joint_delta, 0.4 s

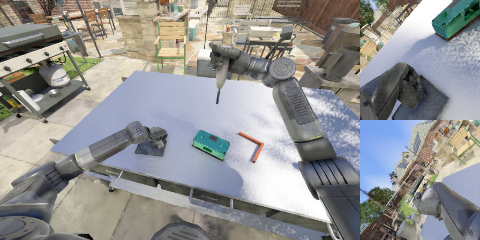R joints 67 16 -34 76 110 -48 43, 569 48 445, -38 92 9, 92 38 3, 0, tips 37 65 102, 19 34 74, 6 33 74, -9 28 70, -21 27 69. L joints 32 49 -44 106 38 -58 26, 485 227 0, 1 0 -100, -94 33 -1, 0, tips 18 -39 106, 19 -54 107, 6 -43 73, -10 -41 65, -21 -39 59. Torso joints 267. Base. Head 14 41. Camera 105 21 599, 68 18 -71, 24 -97 -1

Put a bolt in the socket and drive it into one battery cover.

R504501498498498498502500t497509495i501511480m500509480r499514478l499511477 L500498498496501499498501t500498500i499500502m500500501r500500501l500500500 B500500500 E499500
